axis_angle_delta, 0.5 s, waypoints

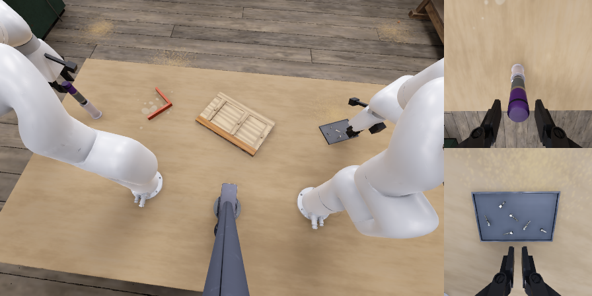R 360 -485 73, 0 1 -100, 38 -92 -1, 11. L 355 660 216, -1 0 -100, -100 0 1, 50. Camera -100 7 785, 41 5 -91, 12 -99 0

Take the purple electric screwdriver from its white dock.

right position: 0.0 0.0 0.0
left position: 0.0 -0.1 -4.7; rotation: 0.49 -0.87 0.01 0.3
